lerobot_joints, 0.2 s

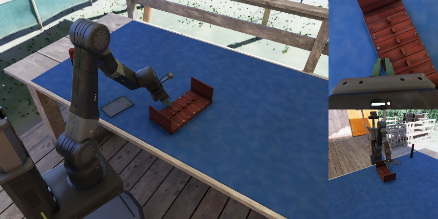R joints -18 31 110 -41 19 65, 560 63 37, 46 -8 -89, -16 -99 1, 11. Torso joints 303. Base. Camera -75 -755 958, 44 59 -68, 79 -61 -2
{"j1.pos": -18.2, "j2.pos": 30.9, "j3.pos": 109.6, "j4.pos": -41.2, "j5.pos": 19.3, "j6.pos": 65.0, "grip.pos": 10, "t1.pos": 302.7, "forward.pos": 0.0, "left.pos": 0.0, "turn_left.pos": 0.0}

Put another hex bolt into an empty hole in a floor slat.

{"j1.pos": -20.3, "j2.pos": 28.9, "j3.pos": 104.2, "j4.pos": -24.1, "j5.pos": 29.2, "j6.pos": 49.4, "grip.pos": 13, "t1.pos": 302.8, "forward.pos": 0.0, "left.pos": -0.1, "turn_left.pos": 0.0}
